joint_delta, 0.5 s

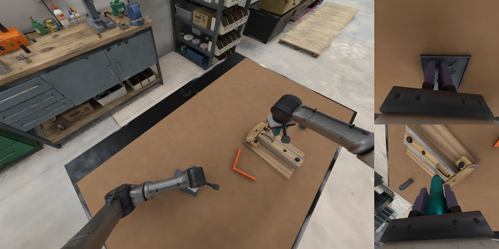R joints 82 60 -95 97 66 -94 39, 520 -442 227, 0 -41 -91, -1 91 -41, 34. L joints 26 11 -73 105 28 -101 138, 299 -39 20, 1 0 -100, -87 49 0, 11. Torso joints 391. Base. Head 0 60. Camera 227 0 763, 50 0 -87, 0 -100 0

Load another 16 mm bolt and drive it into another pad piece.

R501500500500500499500466 L501499500498500500499498 B500500500
